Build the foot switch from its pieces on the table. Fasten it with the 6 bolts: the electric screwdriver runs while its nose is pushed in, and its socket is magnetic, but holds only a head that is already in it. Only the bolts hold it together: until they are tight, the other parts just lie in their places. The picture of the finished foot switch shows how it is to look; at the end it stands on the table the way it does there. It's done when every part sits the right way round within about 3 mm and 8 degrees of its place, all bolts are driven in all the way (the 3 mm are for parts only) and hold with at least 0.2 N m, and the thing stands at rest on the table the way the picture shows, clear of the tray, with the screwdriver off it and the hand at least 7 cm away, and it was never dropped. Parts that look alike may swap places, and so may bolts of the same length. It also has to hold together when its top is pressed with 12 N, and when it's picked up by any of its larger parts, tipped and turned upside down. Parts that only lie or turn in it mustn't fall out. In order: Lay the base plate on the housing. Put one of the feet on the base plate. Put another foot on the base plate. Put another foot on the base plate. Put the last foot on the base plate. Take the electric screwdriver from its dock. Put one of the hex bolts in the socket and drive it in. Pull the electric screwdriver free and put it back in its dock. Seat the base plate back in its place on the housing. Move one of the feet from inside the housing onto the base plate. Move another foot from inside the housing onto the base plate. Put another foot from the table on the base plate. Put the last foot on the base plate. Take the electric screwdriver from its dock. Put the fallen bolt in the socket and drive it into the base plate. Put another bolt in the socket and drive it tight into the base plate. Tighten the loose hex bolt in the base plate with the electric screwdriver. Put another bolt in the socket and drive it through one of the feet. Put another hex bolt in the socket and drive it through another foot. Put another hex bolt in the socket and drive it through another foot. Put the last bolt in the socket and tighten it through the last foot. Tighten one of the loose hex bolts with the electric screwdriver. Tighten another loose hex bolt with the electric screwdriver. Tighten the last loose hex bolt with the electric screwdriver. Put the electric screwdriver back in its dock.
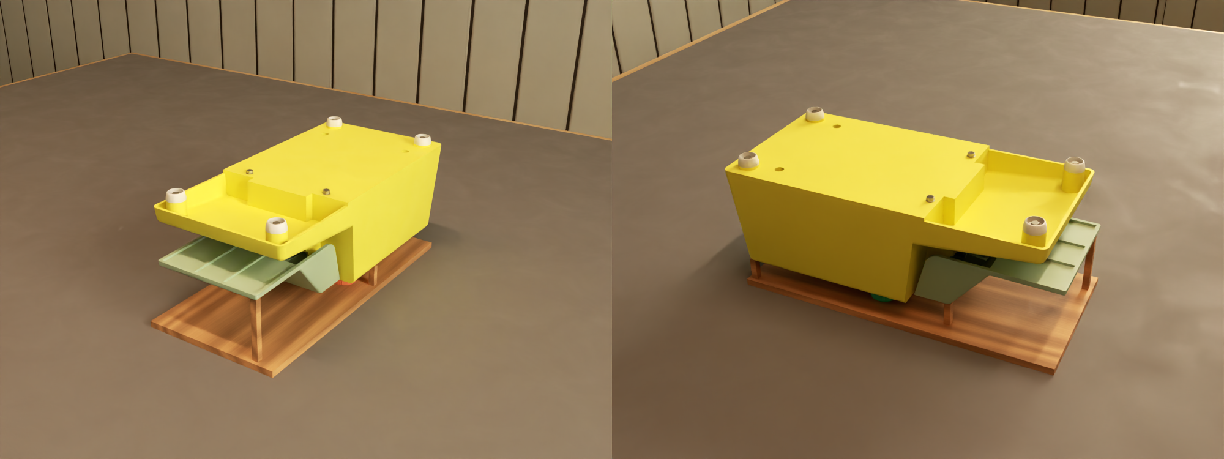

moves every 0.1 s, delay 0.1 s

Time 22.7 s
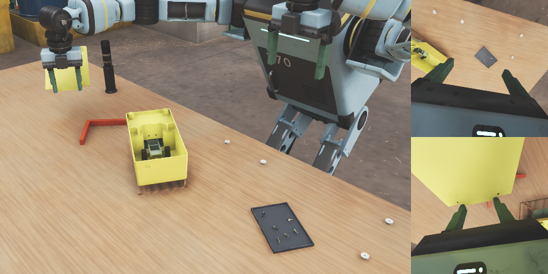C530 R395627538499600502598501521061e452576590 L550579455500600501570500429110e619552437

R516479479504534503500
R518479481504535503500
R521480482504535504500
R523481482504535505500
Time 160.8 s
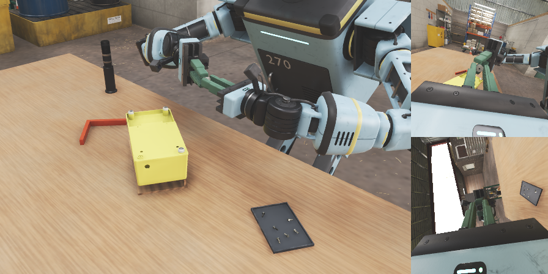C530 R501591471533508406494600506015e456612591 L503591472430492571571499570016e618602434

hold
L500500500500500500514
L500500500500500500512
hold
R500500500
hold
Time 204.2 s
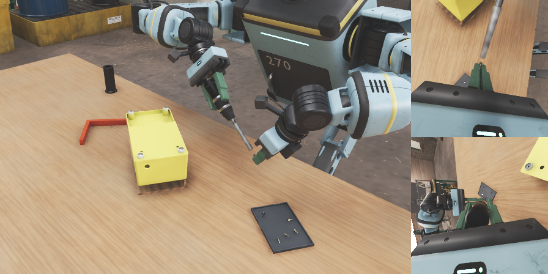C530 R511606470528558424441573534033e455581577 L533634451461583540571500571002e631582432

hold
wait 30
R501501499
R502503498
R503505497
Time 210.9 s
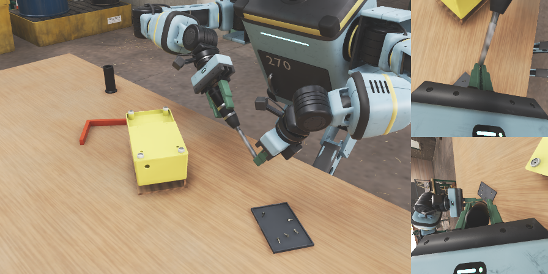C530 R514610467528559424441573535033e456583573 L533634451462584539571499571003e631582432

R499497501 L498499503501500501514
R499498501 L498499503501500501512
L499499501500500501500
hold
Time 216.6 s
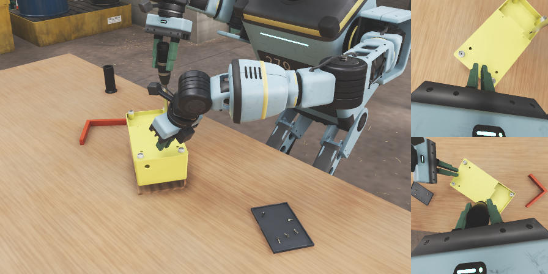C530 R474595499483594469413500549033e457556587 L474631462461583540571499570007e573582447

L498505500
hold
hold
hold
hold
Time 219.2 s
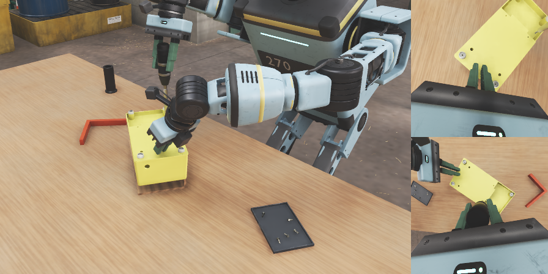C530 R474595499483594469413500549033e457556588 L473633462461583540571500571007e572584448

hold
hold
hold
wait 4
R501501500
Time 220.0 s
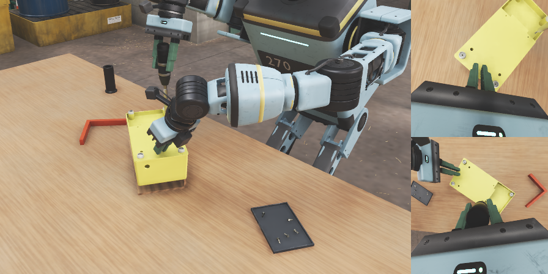C530 R474595499483594469413500549033e457556588 L473633462461583540571500571007e572584448

R500504501
R500507501
R500509501
R500509501
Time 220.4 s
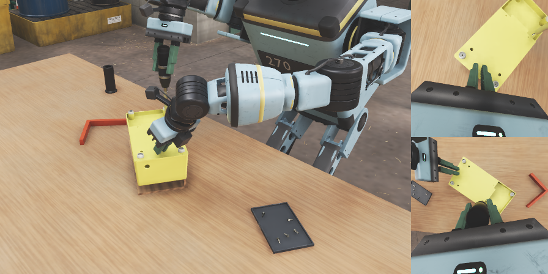C530 R474598500483594469413500549033e456557588 L473633462461583540571500571007e572584448

R500506501
R500504500
R500503500
R500502500
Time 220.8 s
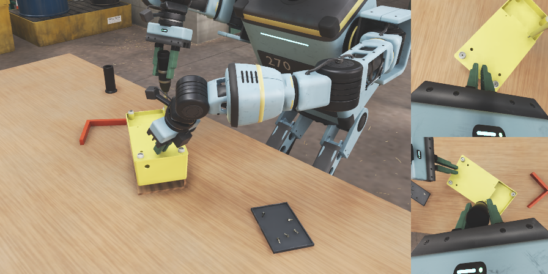C530 R473601500483594469413500549033e456559588 L473633462461583540571500571007e572584448

R501501500
hold
R500500500
hold
hold
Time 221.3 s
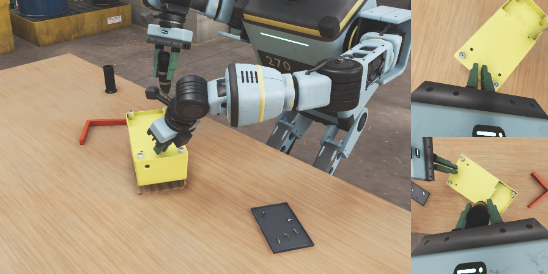C530 R474601500483594469413500549033e456559588 L473633462461583540571500571007e572584448

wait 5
R501500500
R501501500
R501502500
hold
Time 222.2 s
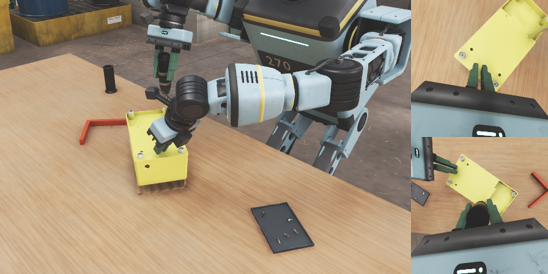C530 R474602500483594469413500549033e456559588 L473633462461583540571500571007e572584448

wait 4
R500501501
R499500501
R498500501
hold
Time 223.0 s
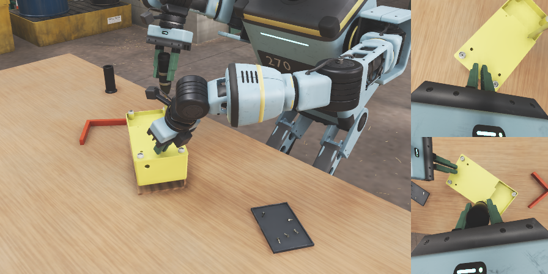C530 R474602500483594469413500549033e455559588 L473633462461583540571500571007e572584448

R499500499
hold
R500500498
R502499499
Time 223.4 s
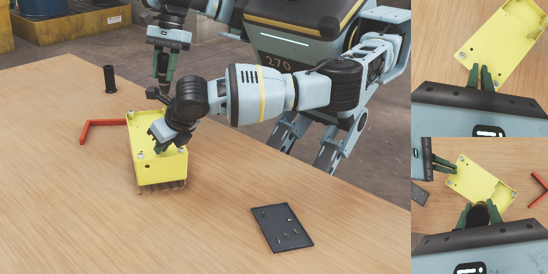C530 R473602500483594470413500549033e455559588 L473633462461583540571500571007e572584448

hold
R502500501
hold
R501500502
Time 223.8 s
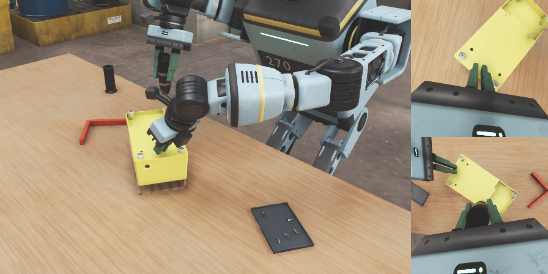C530 R474602500482593469413499549033e456559588 L473633462461583540571500571007e572584448

R500500502
R499500501
R499500501
R499500501
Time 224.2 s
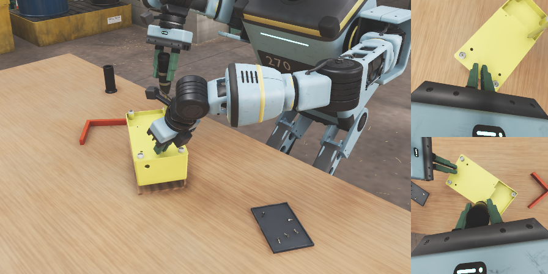C530 R473602500483593469413500549033e455559589 L473633462461583540571500571007e572584448

R499500501501500500500
hold
hold
Re494532490
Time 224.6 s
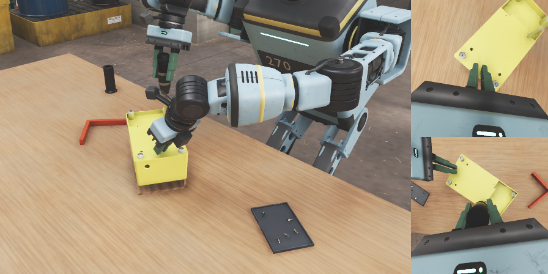C530 R473602500483593469413501549033e455560589 L473633462461583540571500571007e572584448

R500502500 L500501500
R499505498 L500504500
R500504498 L500505500
R500505499 L500507500
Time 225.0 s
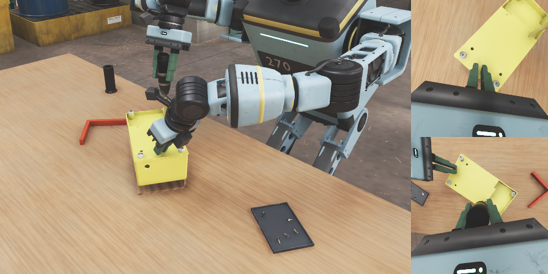C530 R473603500483594470413500549033e454568586 L473634462461583540571500570007e572584448

R500506499 L499507500
L500508500
hold
R500505498
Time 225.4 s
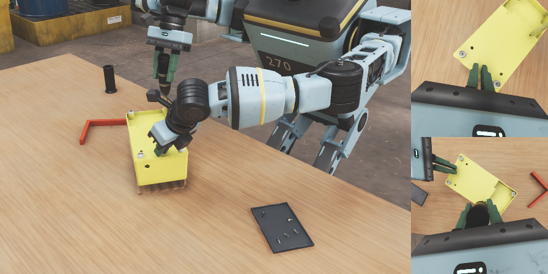C530 R473603500482594470413499549033e454568586 L473635462460583540571500571007e572585448

hold
hold
R499505498
hold
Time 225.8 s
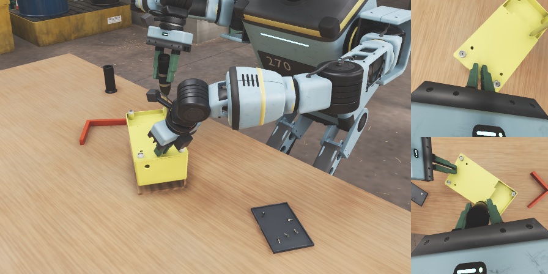C530 R473603500482594470413499549033e454568586 L473635462460582540571500571007e572585448

hold
hold
hold
hold
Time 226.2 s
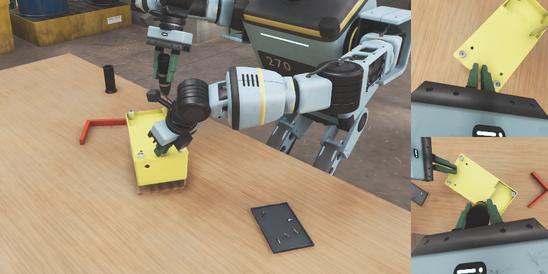C530 R473603500482594470413499549033e454568586 L473635462460582540571500571007e572585448

hold
hold
hold
hold
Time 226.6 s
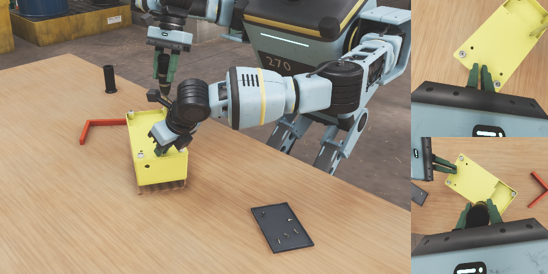C530 R473603500482594470413499549033e454568586 L473635462460582540571500571007e572585448

R500506498 L500509499
hold
hold
R499506498
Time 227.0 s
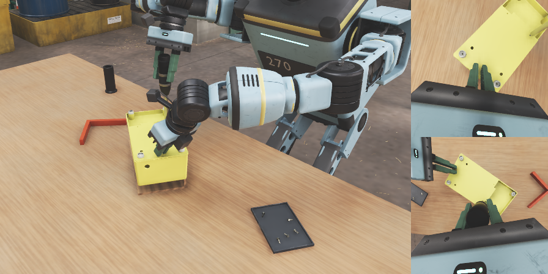C530 R474603500482594470413499549033e454568586 L473635462460582540571500571007e572586448

hold
hold
Re497528492 Le499518502
R499503498
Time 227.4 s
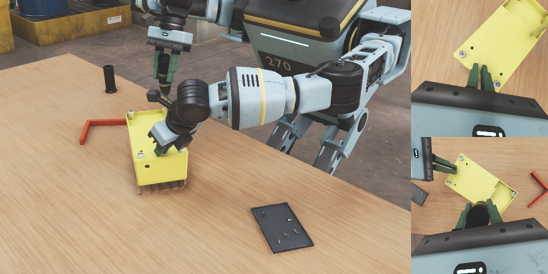C530 R473603500482594470413499549033e454568586 L473635462460582540571501570007e572586448

R499501498
R499498499
hold
hold
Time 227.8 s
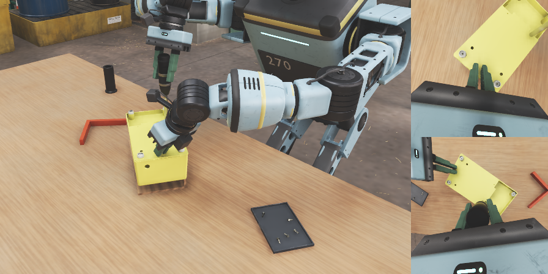C530 R473603500482594470413500549033e453575584 L473635462460582540571500570007e572589448

R500500499
hold
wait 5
R499501500
hold
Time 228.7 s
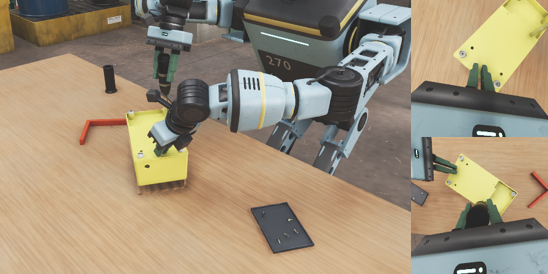C530 R473603500482594470413499549033e453574584 L473635462460582540571500570007e572589448

R499501500 L500509500
R498501499
R498501498
R499501497
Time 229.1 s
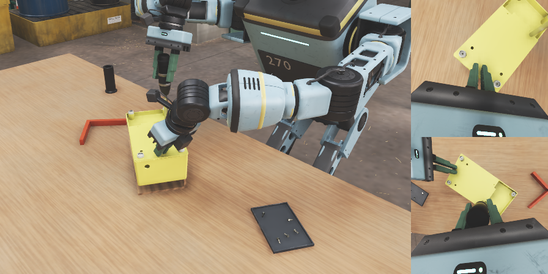C530 R473603500483594470413500549033e453575584 L473635462460582540571500571007e572589448

R500501497
R501501497
R502501498
R502500500
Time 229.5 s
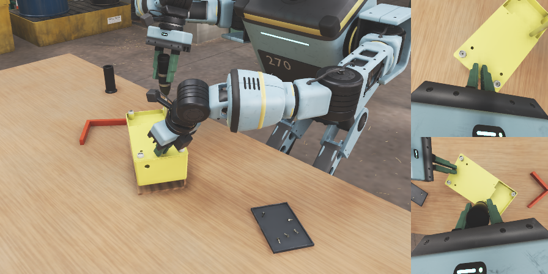C530 R473603500482594471413499550033e453574583 L473635462460582540571500571007e572589448

R502500501
R500501501
R499501501
R498501501
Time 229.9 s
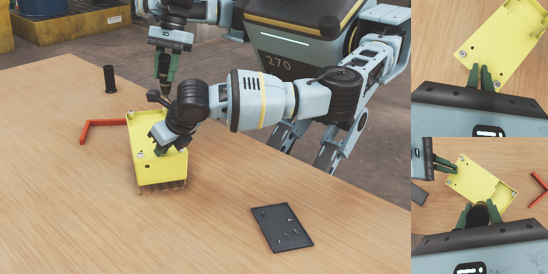C530 R474603500482593469413499549033e453574584 L473635462460582540571500570007e572589448

hold
R498501500
hold
hold
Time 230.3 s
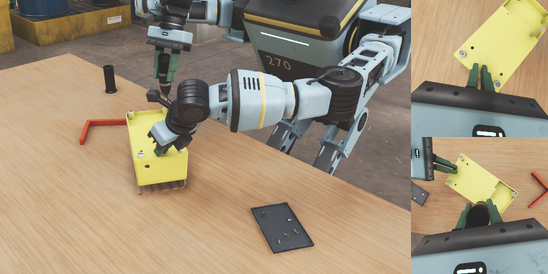C530 R474603500483593469413500549033e453575584 L473635462460582540571500570007e572589448

Re500518492
hold
R500502499 L500508500
R500503498
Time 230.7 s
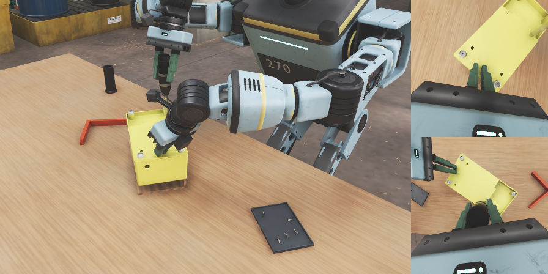C530 R473603500483593469413500549033e453580583 L473635462460582540571500570007e572591448

L500507500
R499504499
R499504499 L500508500
R499505499
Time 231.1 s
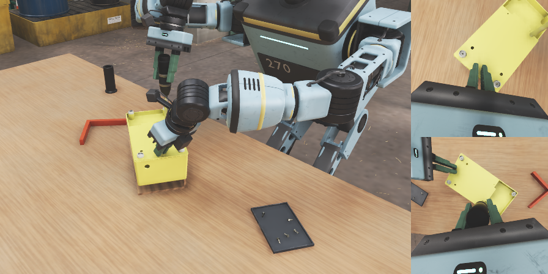C530 R473603500482594469413500549033e453579582 L473635462460583540571500570007e572590448

hold
L500509500
hold
R499505499
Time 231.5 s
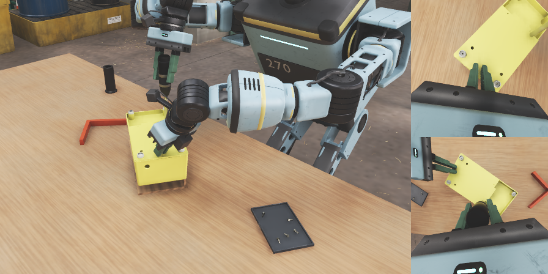C530 R474603500482594469413500549033e453580582 L473635462460582540571501571007e572591448

hold
R500505499 L500508500
hold
hold
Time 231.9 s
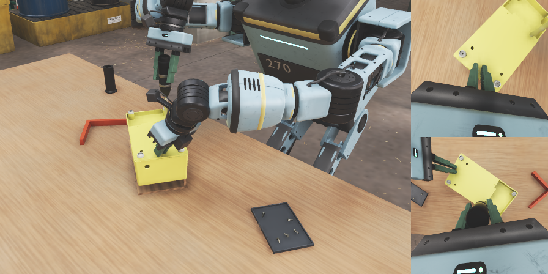C530 R474604500482593469413499550033e453580582 L473635462460582540571500571007e572591448

R500505499
hold
hold
hold
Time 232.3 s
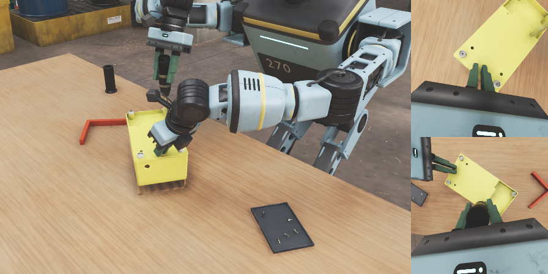C530 R473604500482593469413499550033e453580582 L473635462460582540571500571007e572591448

Re500512497 Le498515502
hold
R499506499 L500509499
hold
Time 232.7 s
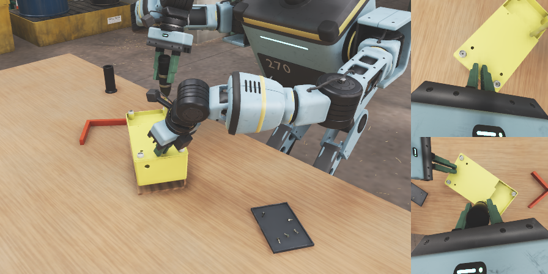C530 R474604500482594470413499549033e453582581 L473635462460582540571500571007e572594448

hold
hold
R499505498
hold
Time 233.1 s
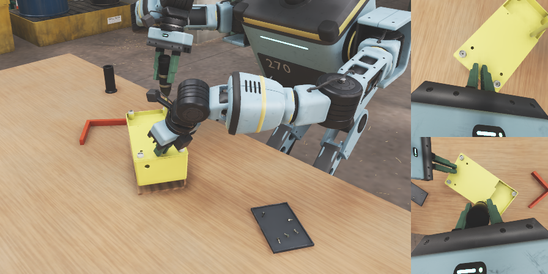C530 R474604500482593469413500549033e453582582 L473635462460582540571500571007e572594448

hold
R499501498
R499498499
hold
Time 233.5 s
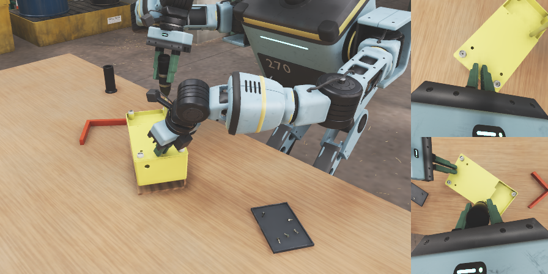C530 R473603500482593469413500549033e453582581 L473635462460582540571500570007e572594448

hold
hold
R500501498
hold
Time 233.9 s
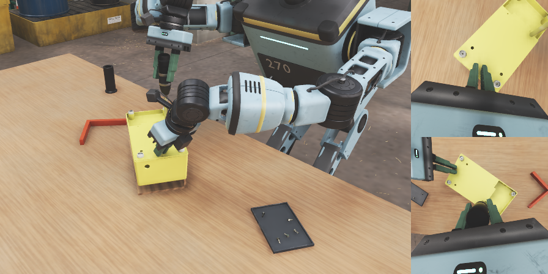C530 R473603500482594470413499549033e453582581 L473635462460582540571500570007e572594448

hold
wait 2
R499501499
R499501498
R498500497
